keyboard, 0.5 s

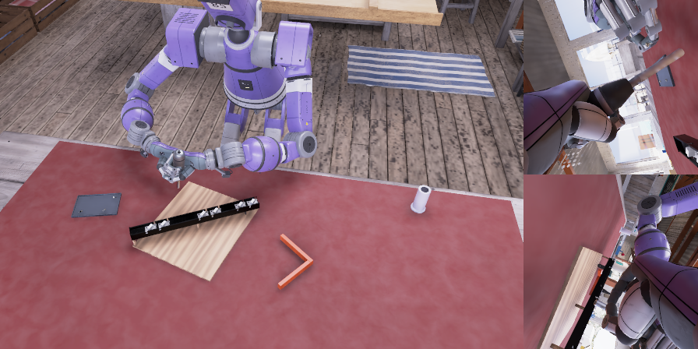R -298 1002 1009, 18 26 -95, 98 0 19, 0, tips 18 39 106, 19 51 108, 7 45 64, -10 42 57. L -297 911 906, -64 23 -73, 77 22 -60, 0, tips 36 -65 102, 20 -36 70, 5 -35 69, -9 -32 65. Base. Camera 1082, 0 70 72, 100 1 0

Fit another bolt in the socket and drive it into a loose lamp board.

L> a9 r16 w13 k4 e5 l3 ring 1 0 0
